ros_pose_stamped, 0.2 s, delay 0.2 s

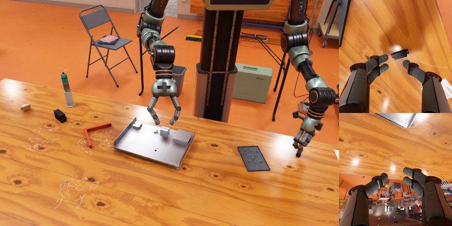R 420 -300 252, 57 0 -83, 0 100 0, 33, tips 0 -26 145, 12 25 147, -12 25 147. L 358 293 58, 6 -7 -100, -52 85 -9, 31, tips 0 25 146, 12 -24 147, -12 -23 146. Base. Camera 1203 -338 827, -82 6 -57, 6 100 2
right_pose: {position: {x: 0.4197, y: -0.3002, z: 0.2519}, orientation: {x: 0.002, y: 0.955, z: 0.001, w: 0.296}}
right_gripper: {position: 0.0330}
right_thumb: {thumb_x: 0.0000, thumb_y: -0.0255, thumb_z: 0.1453}
right_index: {index_x: 0.0115, index_y: 0.0246, index_z: 0.1468}
right_middle: {middle_x: -0.0115, middle_y: 0.0245, middle_z: 0.1469}
left_pose: {position: {x: 0.3578, y: 0.2934, z: 0.0581}, orientation: {x: -0.273, y: 0.961, z: -0.040, w: 0.022}}
left_gripper: {position: 0.0309}
left_thumb: {thumb_x: 0.0000, thumb_y: 0.0248, thumb_z: 0.1457}
left_index: {index_x: 0.0115, index_y: -0.0236, index_z: 0.1467}
left_middle: {middle_x: -0.0115, middle_y: -0.0228, middle_z: 0.1465}
base: {forward: 0.0000, left: 0.0000, turn_left: 0.000}

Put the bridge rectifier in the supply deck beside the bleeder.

right_gripper: {position: 0.0328}
right_thumb: {thumb_x: 0.0000, thumb_y: -0.0256, thumb_z: 0.1453}
right_index: {index_x: 0.0115, index_y: 0.0245, index_z: 0.1469}
right_middle: {middle_x: -0.0115, middle_y: 0.0244, middle_z: 0.1470}
left_pose: {position: {x: 0.3532, y: 0.2958, z: 0.0579}, orientation: {x: -0.517, y: 0.856, z: -0.011, w: 0.000}}
left_gripper: {position: 0.0306}
left_thumb: {thumb_x: 0.0000, thumb_y: 0.0245, thumb_z: 0.1456}
left_index: {index_x: 0.0115, index_y: -0.0240, index_z: 0.1470}
left_middle: {middle_x: -0.0115, middle_y: -0.0228, middle_z: 0.1469}
